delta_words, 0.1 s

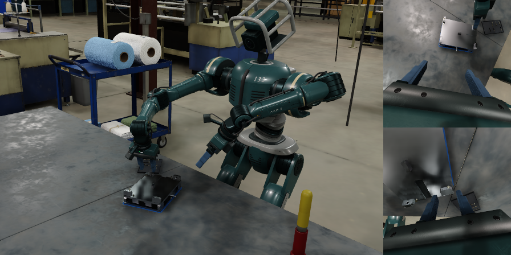R -156 736 1518, 11 94 31, -94 0 34, 43. L 67 585 1291, -51 83 22, 40 0 92, 90. Base. Camera 816, 1 34 94, 100 -3 0

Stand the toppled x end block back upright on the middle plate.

R right 1 down 9 away 2
